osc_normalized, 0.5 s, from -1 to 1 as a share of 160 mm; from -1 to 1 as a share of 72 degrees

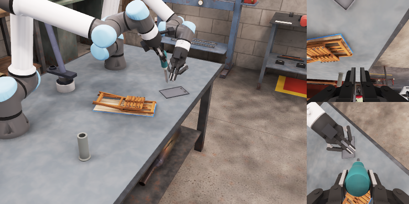R 585 18 317, 13 59 -80, 71 -61 -34, 34. L 586 169 153, 1 -65 -76, 100 7 -5, 8. Camera 1077 -1068 772, -38 78 -51, 89 45 3

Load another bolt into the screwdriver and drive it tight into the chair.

[-0.582, 0.074, 0.049, -0.191, 0.029, -0.140, 1.00, 0.058, 0.491, -0.083, 0.333, 0.245, 0.302, 0.79]
